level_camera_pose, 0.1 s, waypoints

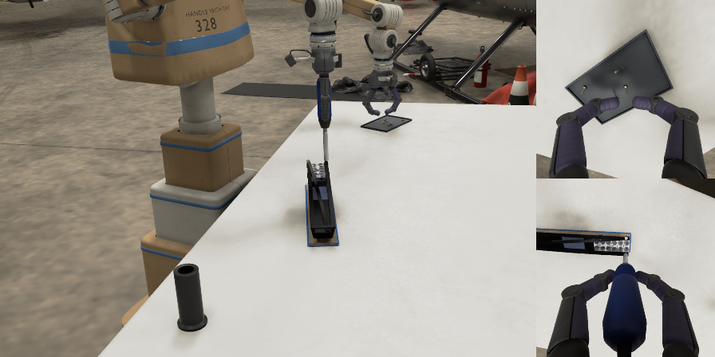R 110 374 1342, 0 100 -4, 4 4 100, 26, tips 0 -22 146, 0 20 146. L 331 530 1824, 0 100 0, -96 0 -28, 16, tips 0 17 130, 0 -16 131. Base. Camera 558, -2 37 93, 100 6 0
R527594585500600496504504600026t500500500i500500500 L583632706500600500404500472016t500500500i500500500 B500500500

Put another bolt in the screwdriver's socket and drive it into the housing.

R527594586497600496504504600011t500516495i500477491 L583632706500600499404499472016 B500501500
